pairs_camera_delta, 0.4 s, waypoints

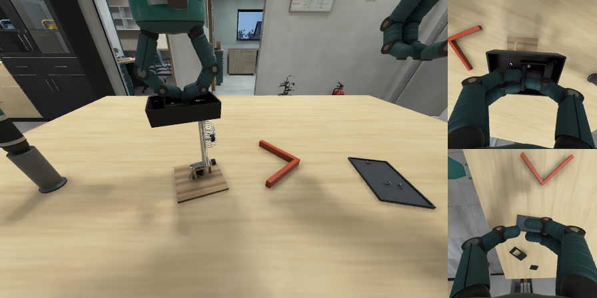R 255 -117 197, 2 82 57, 1 -57 82, 6, tips 0 -12 129, 12 11 131, -12 11 131. L -67 -88 254, 2 81 58, -94 21 -25, 4, tips 0 12 130, 12 -9 131, -12 -9 131. Base. Head 0 35. Camera 274, 0 -82 -57

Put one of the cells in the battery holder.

R: position x=+0 y=+0 z=+0 grip=+1 thumb thumb_x=+0 thumb_y=+0 thumb_z=+0 index index_x=+0 index_y=+0 index_z=+0 middle middle_x=+0 middle_y=+0 middle_z=+0 | L: position x=-1 y=+3 z=+2 grip=-4 thumb thumb_x=+0 thumb_y=-5 thumb_z=-3 index index_x=+0 index_y=+4 index_z=-2 middle middle_x=+0 middle_y=+3 middle_z=-2 | base forward=+0 left=+0 turn_left=+0.0
